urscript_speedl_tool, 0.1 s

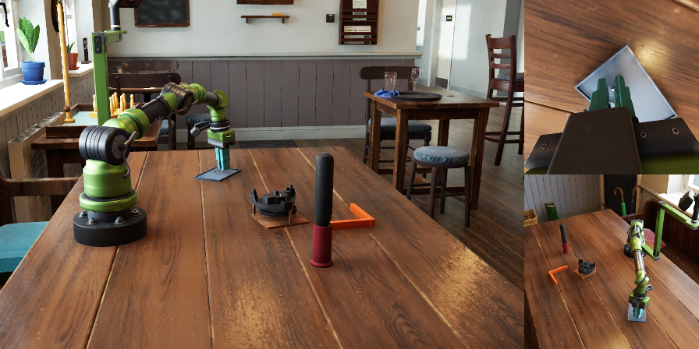R -128 465 1861, 8 100 6, 60 0 -80, 12. Camera 489, 0 26 97, 100 0 0

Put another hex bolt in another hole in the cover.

speedl(in_tool([0.000, 0.005, 0.025, 0.00, 0.00, 0.00]), a=5)
rq_move(222)
